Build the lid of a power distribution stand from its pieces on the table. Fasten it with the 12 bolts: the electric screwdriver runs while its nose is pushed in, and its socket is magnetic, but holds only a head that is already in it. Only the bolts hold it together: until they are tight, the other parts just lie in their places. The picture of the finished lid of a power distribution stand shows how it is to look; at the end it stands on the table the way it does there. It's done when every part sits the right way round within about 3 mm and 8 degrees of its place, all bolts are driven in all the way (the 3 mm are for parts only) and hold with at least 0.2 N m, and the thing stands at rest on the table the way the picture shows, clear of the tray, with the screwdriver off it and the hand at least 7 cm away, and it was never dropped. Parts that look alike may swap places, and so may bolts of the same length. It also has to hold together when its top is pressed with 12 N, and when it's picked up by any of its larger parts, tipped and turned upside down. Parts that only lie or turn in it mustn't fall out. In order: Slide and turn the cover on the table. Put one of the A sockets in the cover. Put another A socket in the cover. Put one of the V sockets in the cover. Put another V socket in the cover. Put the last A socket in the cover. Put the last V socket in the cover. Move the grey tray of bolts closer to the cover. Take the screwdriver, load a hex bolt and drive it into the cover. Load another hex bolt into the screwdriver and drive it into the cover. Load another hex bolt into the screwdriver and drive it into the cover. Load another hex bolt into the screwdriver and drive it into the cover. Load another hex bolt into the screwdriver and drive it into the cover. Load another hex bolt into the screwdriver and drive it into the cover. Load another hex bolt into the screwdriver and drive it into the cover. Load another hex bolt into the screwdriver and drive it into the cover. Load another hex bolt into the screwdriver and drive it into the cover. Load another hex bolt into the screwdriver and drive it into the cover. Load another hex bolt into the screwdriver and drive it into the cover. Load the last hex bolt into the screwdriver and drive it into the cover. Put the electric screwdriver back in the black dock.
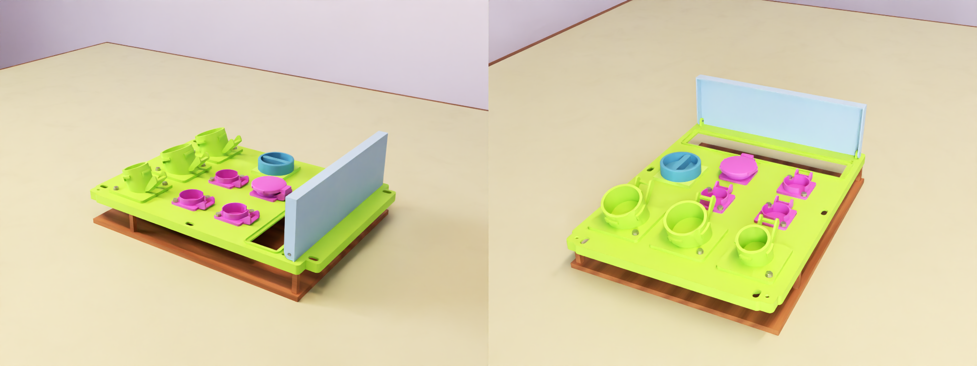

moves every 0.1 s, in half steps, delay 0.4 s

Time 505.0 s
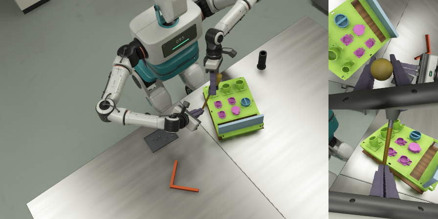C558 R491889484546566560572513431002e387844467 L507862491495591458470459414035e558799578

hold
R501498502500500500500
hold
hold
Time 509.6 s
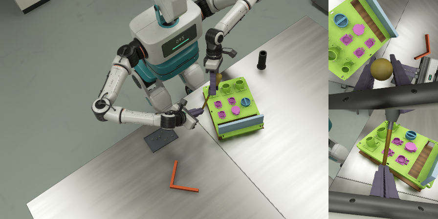C558 R491889484552566554567509426001e383844468 L507862491495590458470458414035e558799578

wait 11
R500500500500500500514
R501502502500500500513
hold
hold
hold
R493494493 L506492506502500499500
R483486485497498499500 L512480511502502496500
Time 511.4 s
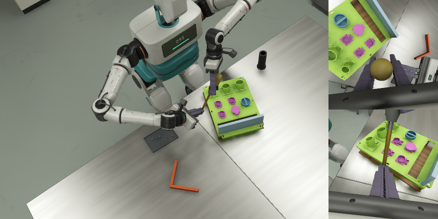C558 R491889484552566554567509426009e383844468 L507862491495590458470458414035e558799578

R465490480487490499500 L523480520503506491500
R447506478470478498500 L534490533506510484500
R429522473456466496500 L543500539509514477500e498490523
R415530466447456497500e459488518 L549504542513516472500
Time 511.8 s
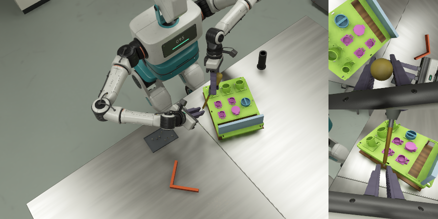C558 R490888483552566554567508426014e383844468 L508861491495591458470458414035e558799578

R407534461442450500500 L552508545514516471500e499492520
R403536464445444503500e458492523 L548510547513516472500
R402536465448442508500 L546512547514516474500
R402528462450440512500 L544508545515516473500
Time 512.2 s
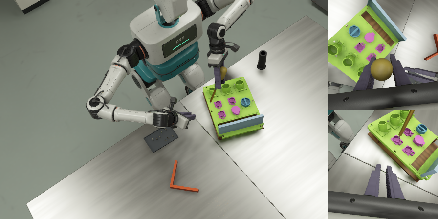C558 R479890479545576547578493437014e377843470 L514859497502592462460466415035e559797583

R402528462453438517500 L538516539515514476500
R404526461457438519500 L530522530511510483500
R412524465463442520500 L518528519508506490500
R426522472470450520495 L507532507e503502493
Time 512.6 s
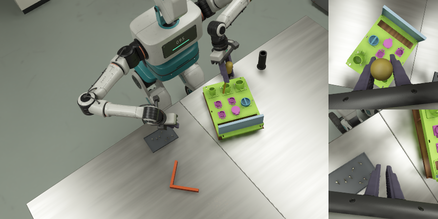C558 R456898470526593524596476487014e367841476 L527862508520594471442487420035e559796587

R449524481481466515500 L501526502
R476528492491484508500
R492524498498496504504 L498500501
hold
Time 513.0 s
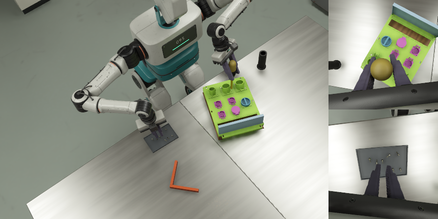C558 R437903462510599504594489531014e359843482 L532867514529593475436499423035e560797588

hold
L500498500
hold
R500500500
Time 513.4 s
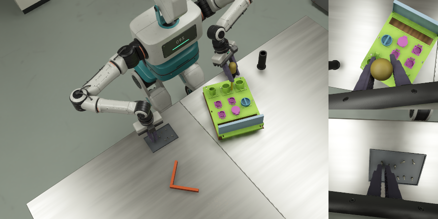C558 R430909460502600496588500547008e356844484 L532870514529593476436500423035e560797587

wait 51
R500502500
R496510498500504500500 L499500498
R492518496500508500500 L499502498
R493518497500508500500 L499504498
R497514499500504500492 L498504501
R499508498 L498504501
L500502500
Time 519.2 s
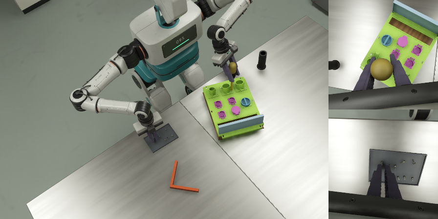C558 R430909460502600496589500546008e356844484 L532870514529593476436500423035e560797587

R500502500 L500504500
L500506500
hold
L500506500
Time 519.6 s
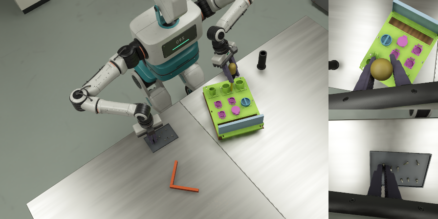C558 R429913459502600496591500542002e356845484 L532872514529593476436500423035e560797587

hold
hold
hold
hold
hold
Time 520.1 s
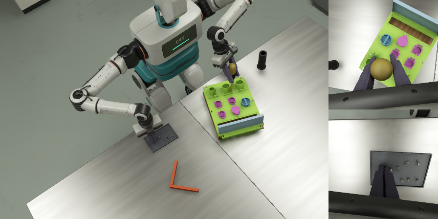C558 R429913459502600496591500542002e356845484 L532872514529593476436500423035e561798587

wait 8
L503504501
L506504501
hold
L504500499
hold
hold
L503498501
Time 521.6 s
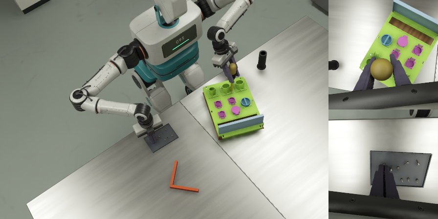C558 R429913459502600496591500542002e356845484 L532872514529593476436500423035e561798587

hold
L500498500
L497498499
hold
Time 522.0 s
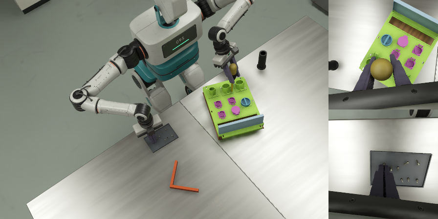C558 R429913459502600496591500542002e356845484 L533873514528593476436499423035e561798587

hold
hold
hold
hold
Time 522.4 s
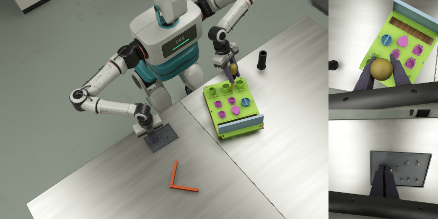C558 R429913459502600496591500542002e356845484 L533873514528593476436499423035e561798587

hold
L500498500499500498500
hold
R501496502 L500500500
R507478503502504496500 L500506500
R523462509507514493500 L500512500
R551464522518532488500 L500514500
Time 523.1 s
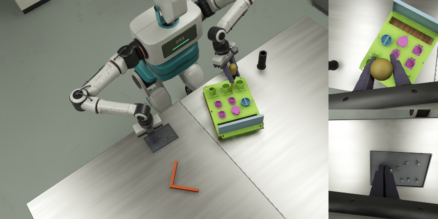C558 R429913459502600496591500542002e356845484 L533873514529593476436500423035e561798587

R579472532529548483500 L502518499
R596476539539560479500e535488474 L502516499
R607476544546566479500
R609476545551566483500 L503512501
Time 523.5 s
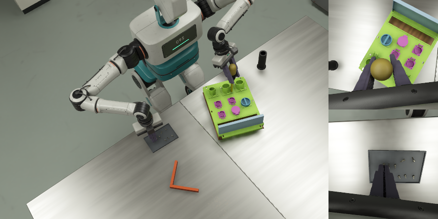C558 R431909460505600498593496538002e356844484 L532873514529593476436500423035e561798587

R611478544554564488500 L504512502
R610478542557562491500 L502512503
R607476541559558494500e543506478 L499512503
R603474535559554499500 L498514501
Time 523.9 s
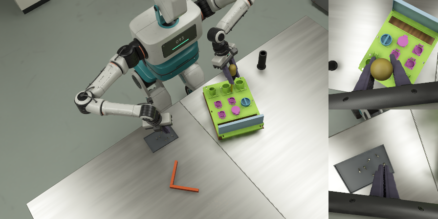C558 R448903467519597517598481499002e365842477 L532874514529593475436500423035e561799586

R589474529553544500500 L499514498
R560474522534526501500
R531476513514512500500 L501512497
R513486506504504499500 L501512497
